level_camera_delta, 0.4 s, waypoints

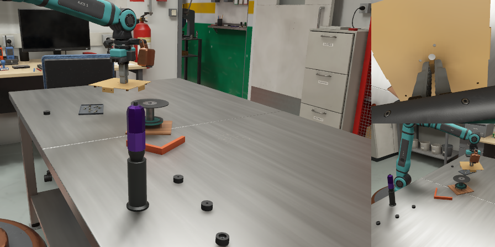R -233 256 1399, 0 100 0, 38 0 92, 8. Base. Camera 398, 1 29 96, 100 -2 0

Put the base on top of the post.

R607489365501464499492
